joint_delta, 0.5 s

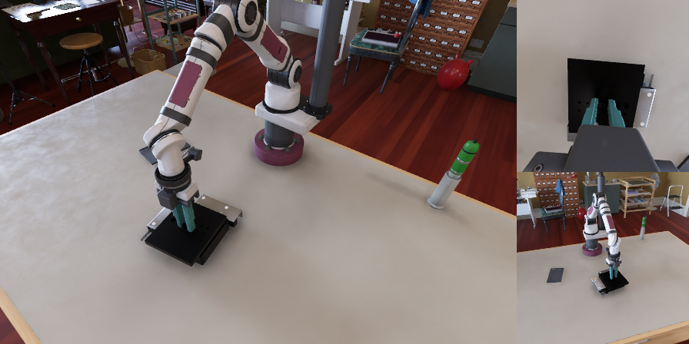R joints -5 42 89 -15 57 -20, 452 39 86, 1 0 -100, 17 -99 0, 18. Camera 693 424 652, -59 -43 -68, -60 80 1

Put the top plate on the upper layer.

R502490530507477509482
